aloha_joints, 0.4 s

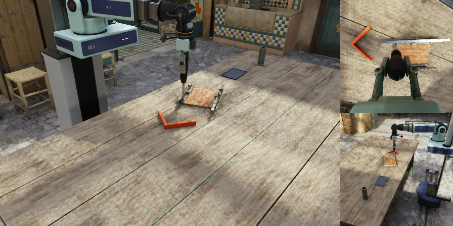R joints -14 90 29 29 0 -90 -10, 552 125 181, 0 1 -100, -41 91 1, 37. Torso joints 680. Base. Camera 1292 -750 610, -60 63 -50, 73 68 0
[-0.244, 1.566, 0.029, 0.029, 0.000, -1.567, -0.180, 0.39, 0.680, 0.000, 0.000, 0.000]

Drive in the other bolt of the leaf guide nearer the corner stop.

[-0.244, 1.557, 0.030, 0.030, 0.001, -1.560, -0.180, 0.00, 0.680, 0.000, 0.000, 0.000]
